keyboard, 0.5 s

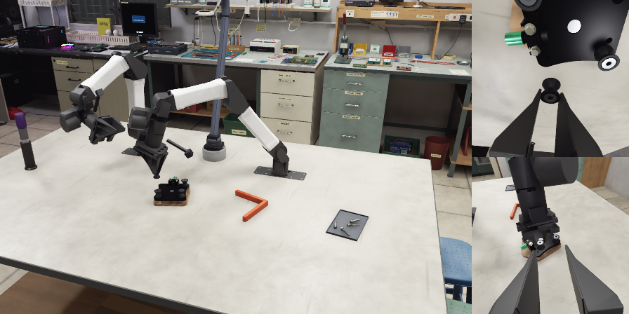R -416 555 1460, 74 33 -58, -56 -16 -81, 37. L -281 687 1396, -33 94 11, -37 -2 -93, 24. Camera 777, 0 41 91, 100 1 0

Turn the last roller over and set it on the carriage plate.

L> d16 f30 w4 e2 l4 x4
